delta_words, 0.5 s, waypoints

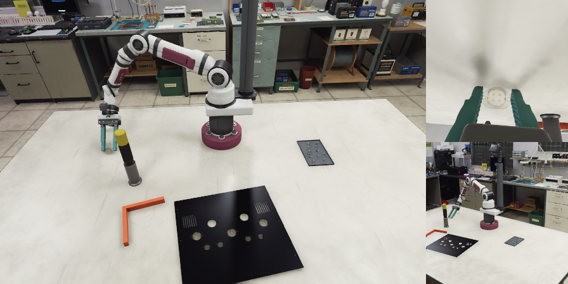R -447 658 811, 1 69 -72, 100 0 1, 36. Camera 675, -2 62 78, 100 3 0

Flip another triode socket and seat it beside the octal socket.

R down 1 close 36
